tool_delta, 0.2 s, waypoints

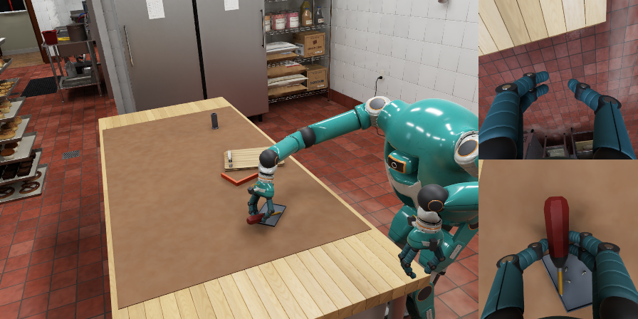R 17 860 1206, -20 95 -24, -70 3 71, 24, tips 0 -21 145, 12 21 146, -12 20 146. L 444 776 793, 0 100 0, 100 0 6, 29, tips 0 24 145, 12 -22 146, -12 -23 146. Base. Camera 1669, -3 45 89, 100 7 0

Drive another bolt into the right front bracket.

R491505496500500501485t500522491i500482494m500481493 L500500500500500500500t500500500i500499500m500500500
